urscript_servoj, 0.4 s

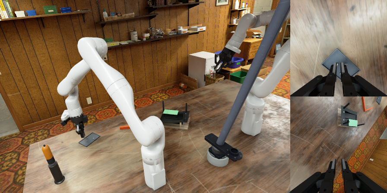R joints -115 33 -119 118 11 59 127, 347 -341 323, 30 34 -89, 65 61 46, 14. L joints -18 45 16 88 -15 49 146, 530 571 64, 0 0 -100, 96 -29 0, 9. Camera -446 567 708, 82 -37 -44, -45 -89 -9
servoj([-2.0130, 0.5672, -2.0832, 2.0522, 0.1838, 1.0347, 2.2127]) # right
rq_move(213) # right
servoj([-0.3174, 0.7886, 0.2712, 1.5391, -0.2616, 0.8503, 2.5483]) # left
rq_move(227) # left

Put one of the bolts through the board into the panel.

servoj([-0.2192, 0.7945, 0.4267, 1.5541, -0.3940, 0.8797, 2.1931]) # left
rq_move(226) # left
